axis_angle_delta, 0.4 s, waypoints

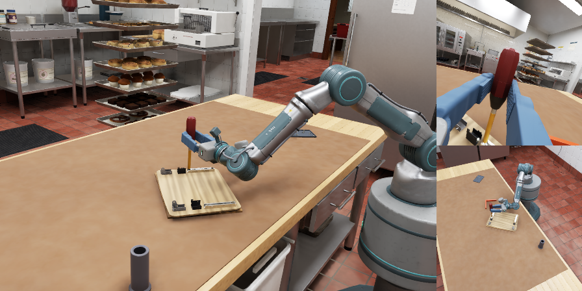R 689 417 152, 97 -25 8, -25 -97 0, 30. Base. Camera -102 1409 609, 53 -77 -36, -81 -59 7

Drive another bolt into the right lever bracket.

position: -0.1 0.0 -0.9; rotation: -0.75 -0.02 0.67 0.3; gripper: 0.0
base: 0.0 -0.1 0.0
